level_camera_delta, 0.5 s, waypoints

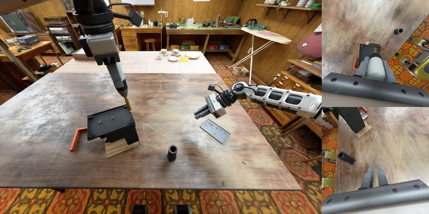R 183 419 348, -68 74 -1, 7 8 99, 14. L -127 171 281, 2 100 5, 35 4 -94, 37. Base. Head 0 46. Camera 562, 0 72 70, 100 0 0

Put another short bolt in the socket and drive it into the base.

R617555522492521434498 L405499455494439498490 B500500500
